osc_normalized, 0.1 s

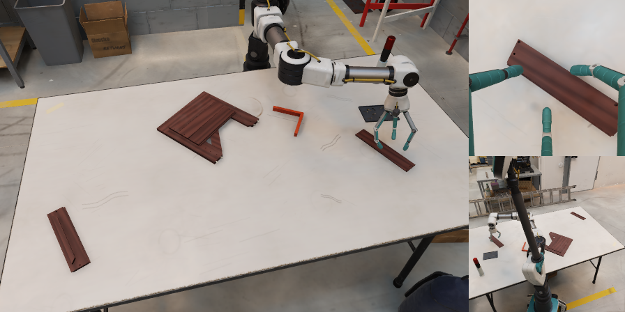R 690 -454 814, 26 -21 -94, -82 47 -33, 80, tips 0 -46 200, 40 23 199, -40 23 199. Base. Camera 456 -1519 1783, -23 61 -76, 93 36 1

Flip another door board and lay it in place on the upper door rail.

[-0.003, 0.001, 0.001, 0.007, 0.003, -0.028, 0.08, 0.000, 0.000, 0.000, 0.000, 0.000, 0.000, 0.000, 0.000, 0.000, 0.000, 0.000, 0.000]
